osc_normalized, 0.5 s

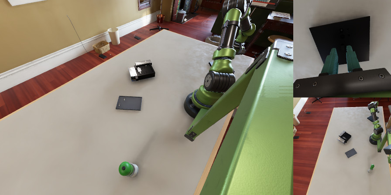R 18 -472 55, 0 0 -100, 74 67 0, 24. Camera 28 444 537, 38 -45 -81, -76 -65 0

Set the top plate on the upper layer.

[0.015, 0.006, -0.120, 0.000, 0.001, -0.013, 0.49]
